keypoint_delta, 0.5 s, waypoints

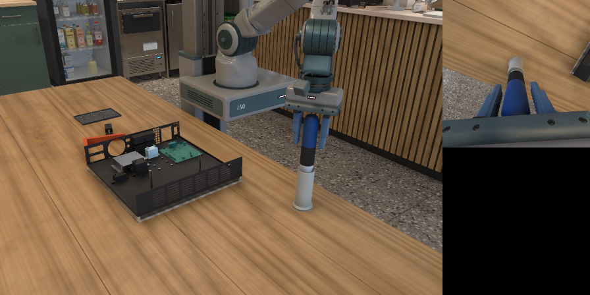R 197 369 807, 0 100 0, -90 0 43, 46. Base. Camera 1304, 0 43 90, 100 0 0

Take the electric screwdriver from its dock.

R500514500504500498496500502 B500500500
